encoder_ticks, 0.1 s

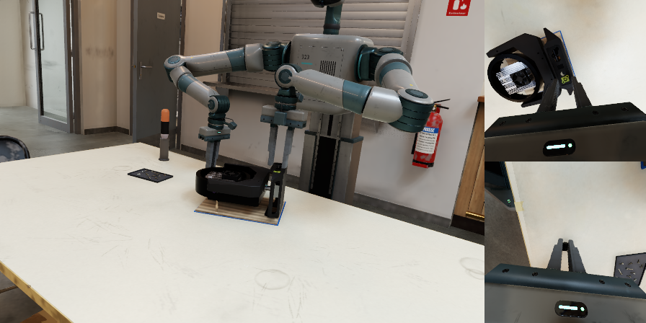R joints 71 61 -108 136 -123 79 1, 363 -312 33, -1 -9 -100, 99 -16 0, 13. L joints 71 31 -74 111 -103 100 -90, 550 111 175, 1 -2 -100, -22 97 -2, 33. Torso joints 735. Base. Camera 1547 690 475, -79 -56 -26, -60 80 8
2851,2741,818,3596,647,2950,2057,13,2860,2400,1206,3315,872,3187,1021,33,735,0,0,2048

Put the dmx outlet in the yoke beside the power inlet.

2884,2764,853,3600,720,2941,2071,0,2904,2393,1196,3332,896,3178,1048,33,735,0,0,2048
